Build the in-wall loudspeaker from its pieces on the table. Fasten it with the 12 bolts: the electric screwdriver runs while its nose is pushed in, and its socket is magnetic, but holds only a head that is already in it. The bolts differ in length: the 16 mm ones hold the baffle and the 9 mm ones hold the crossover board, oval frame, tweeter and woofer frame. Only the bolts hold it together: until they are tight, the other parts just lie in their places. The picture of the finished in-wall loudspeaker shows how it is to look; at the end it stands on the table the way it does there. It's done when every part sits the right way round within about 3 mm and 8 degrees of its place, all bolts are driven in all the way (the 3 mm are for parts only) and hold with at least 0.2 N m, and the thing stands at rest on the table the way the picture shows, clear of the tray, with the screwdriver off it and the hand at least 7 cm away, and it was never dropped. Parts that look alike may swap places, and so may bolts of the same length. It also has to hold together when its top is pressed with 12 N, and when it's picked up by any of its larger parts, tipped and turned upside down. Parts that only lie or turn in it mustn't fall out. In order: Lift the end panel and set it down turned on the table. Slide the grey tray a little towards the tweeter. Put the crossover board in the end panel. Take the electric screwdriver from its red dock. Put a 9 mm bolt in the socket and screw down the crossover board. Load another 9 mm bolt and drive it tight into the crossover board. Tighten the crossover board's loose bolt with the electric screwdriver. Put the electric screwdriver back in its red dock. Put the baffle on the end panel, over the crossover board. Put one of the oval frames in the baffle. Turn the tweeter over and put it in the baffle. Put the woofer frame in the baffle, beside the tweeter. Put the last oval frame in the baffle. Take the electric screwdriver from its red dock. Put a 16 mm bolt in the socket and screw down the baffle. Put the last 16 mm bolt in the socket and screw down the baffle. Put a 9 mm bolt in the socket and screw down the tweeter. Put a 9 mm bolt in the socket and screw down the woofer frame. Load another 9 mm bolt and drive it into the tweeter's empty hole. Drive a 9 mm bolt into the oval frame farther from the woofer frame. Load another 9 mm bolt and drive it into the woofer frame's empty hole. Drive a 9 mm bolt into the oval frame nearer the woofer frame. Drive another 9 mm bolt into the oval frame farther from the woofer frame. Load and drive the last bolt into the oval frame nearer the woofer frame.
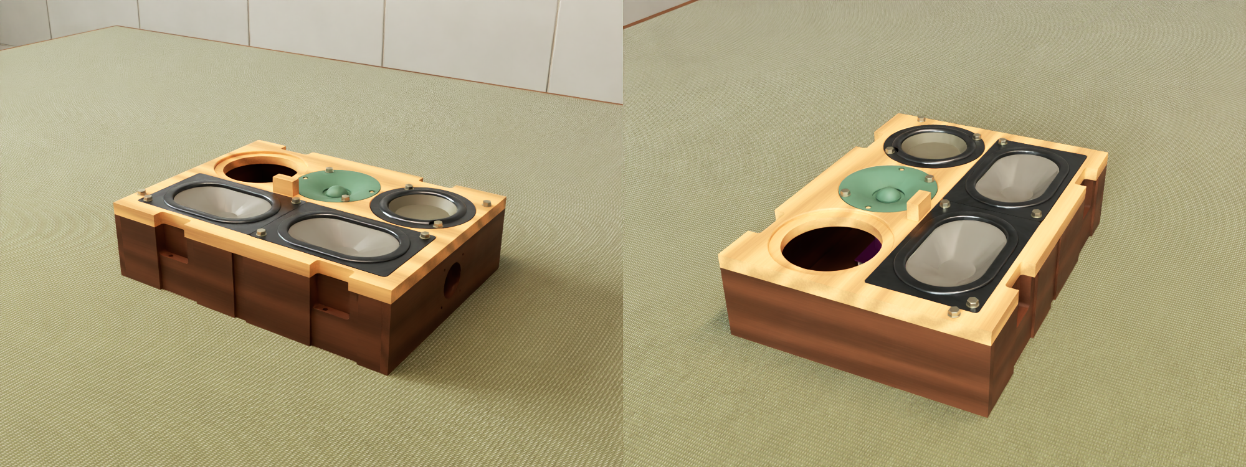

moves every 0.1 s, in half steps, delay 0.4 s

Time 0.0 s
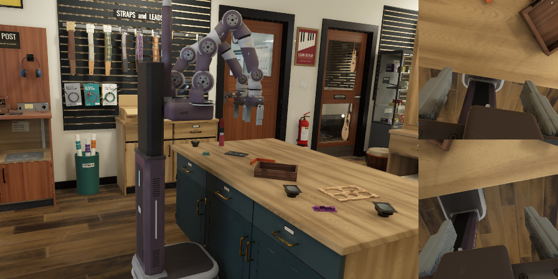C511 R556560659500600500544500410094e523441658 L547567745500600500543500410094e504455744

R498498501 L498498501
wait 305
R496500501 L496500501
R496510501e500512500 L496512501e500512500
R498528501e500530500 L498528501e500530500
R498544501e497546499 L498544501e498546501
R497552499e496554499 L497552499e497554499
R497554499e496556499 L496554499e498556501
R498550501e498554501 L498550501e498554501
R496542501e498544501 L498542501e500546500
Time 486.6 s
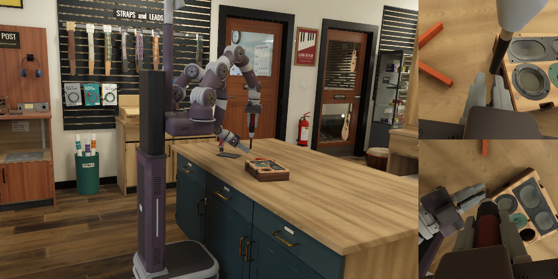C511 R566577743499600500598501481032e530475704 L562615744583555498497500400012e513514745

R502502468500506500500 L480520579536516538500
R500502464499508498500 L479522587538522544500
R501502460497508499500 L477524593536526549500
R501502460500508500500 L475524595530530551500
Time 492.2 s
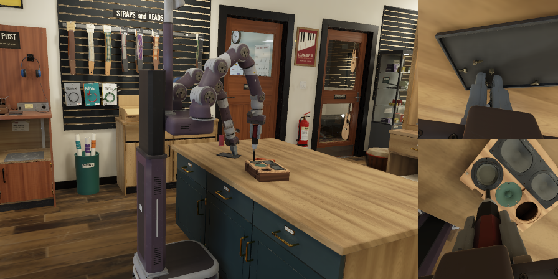C511 R567590716500600500592500461032e536474693 L548638818526594522436499577010e508521787

R499498498
hold
hold
hold
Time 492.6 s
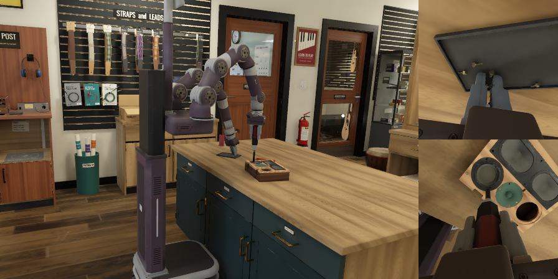C511 R567591716500600500592500461032e536474694 L548639818526594522436499577009e508522787

L497500499500500500497
R499498498
R499502498
R497506499 L497498499500500500497
R497506499
R497506499
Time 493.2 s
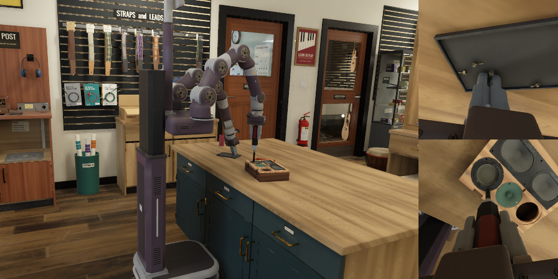C511 R567591716500600500592500461032e537475694 L548639818526594522436499577003e508522787

L499498498500500500508
R499506498
hold
hold
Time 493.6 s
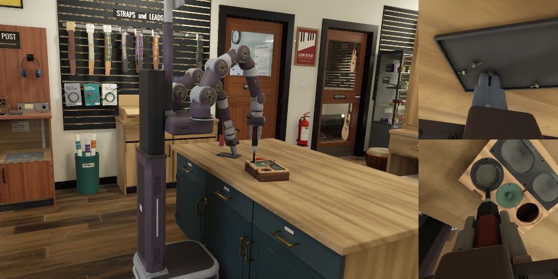C511 R567592716500600500592500461032e537475694 L548639818526594522436500577002e508522787

hold
hold
hold
R497504499
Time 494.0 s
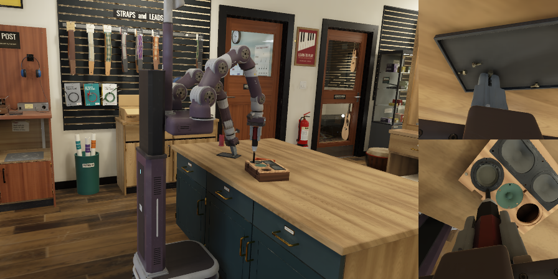C511 R567592716499600500592500461032e538476694 L548639818526594522436500577002e508522787

hold
L499496498
R499504496 L499492498
L500486500
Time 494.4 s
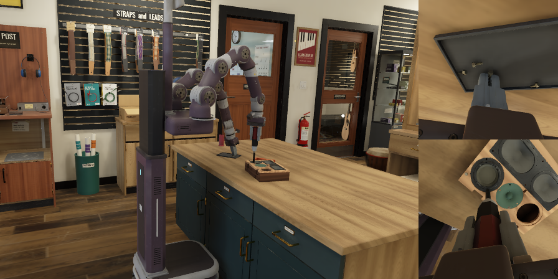C511 R567592716499600500592500461032e538476694 L548639818526594522436500577002e508522787

L498484501
R497504499 L497484499
L497488499
L499492498
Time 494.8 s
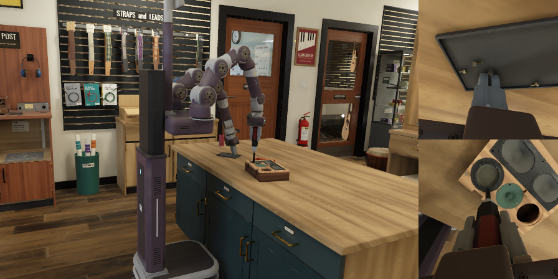C511 R567593716500600500592500461032e538476694 L548638818526594522436500577002e508522787

L499496498
hold
hold
R497504499
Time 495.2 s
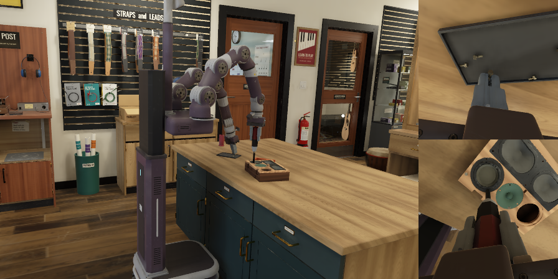C511 R567593716500600500592500461032e538476694 L548636818526594522436500577002e508519787

hold
R499504498
hold
hold
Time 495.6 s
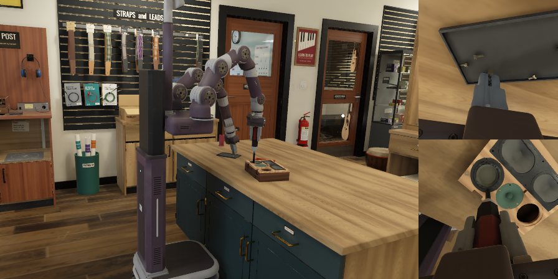C511 R567593716500600500592500461032e538476694 L548635818526594522436500577002e508519787

R497504499
hold
hold
R499504496
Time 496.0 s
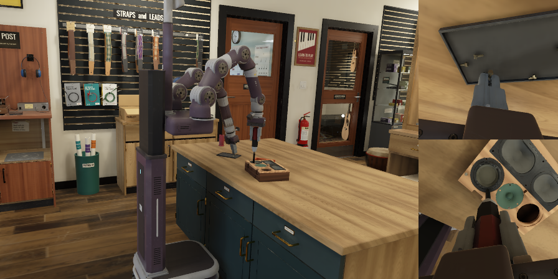C511 R567593716499600500592501461032e538476695 L548635818526594522436500577002e508519787

hold
hold
R497504499
hold
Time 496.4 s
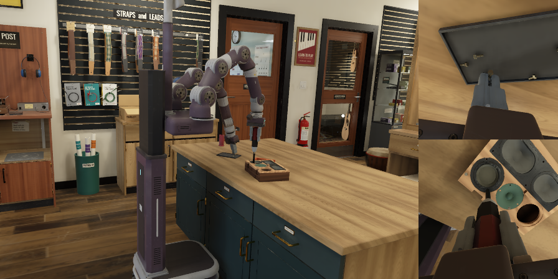C511 R567593716500600500593500462032e538476695 L548635818526594522436500577002e508519787

hold
hold
hold
hold
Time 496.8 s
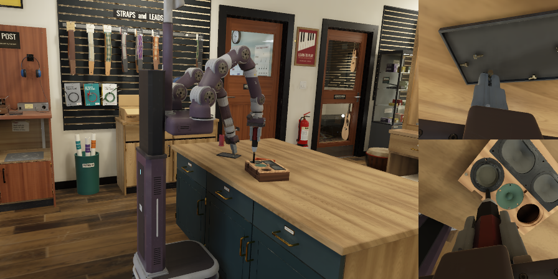C511 R567593716500600500592500461032e538476695 L548635818526594522436500577002e508519787

hold
R499500498 L499498496499494498490
R499488498 L501494489497480499500
R497474499 L501490483497466499500
R497464499 L500488477497454497500
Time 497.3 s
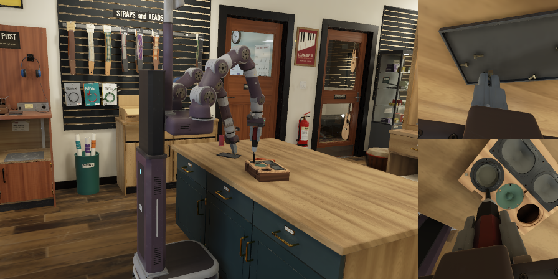C511 R567593716500600500592500461032e538476695 L548635818526594522436500577002e508519787

R499456503 L499486473498446494500
R499452511 L499484471499440492500
R499454522501498502500 L500484470499438490500
R502458535501496502500 L502486470492438488500
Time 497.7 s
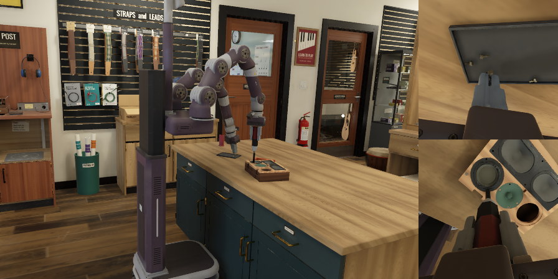C511 R567592716500600500592500461032e537475694 L548635817525594523429501571002e510517786

R502468542501496502500 L502488470485440486500
R502476537501496502500 L500490470478442486500
R500482530 L499490471474442486500
R500484525501498502500 L501490472474444486500
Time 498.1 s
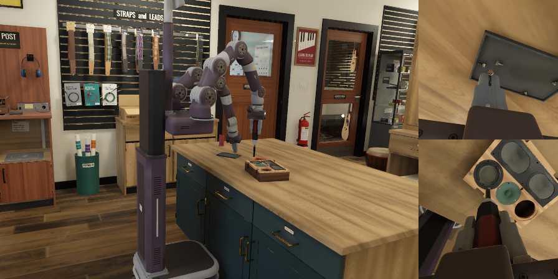C511 R567582718499600500592501462032e533470692 L549632810518593531406508532002e513515779

R499486522501498502500 L501490472475446488500
R499488517 L500492475477454493500
R499490515 L501492478479460494500
R500492513501500502500 L500494477483464493500
